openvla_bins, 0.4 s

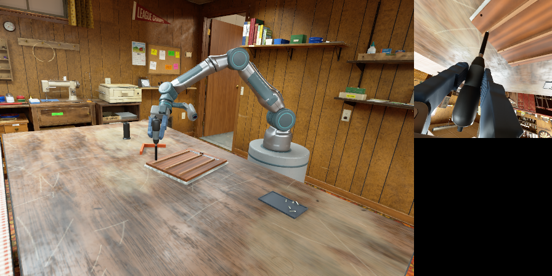R -212 -9 1041, -8 88 -47, 100 8 -2, 30. Base. Camera 1213, 7 -96 -28

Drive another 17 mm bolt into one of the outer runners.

129 129 127 127 128 128 61 128 128 128
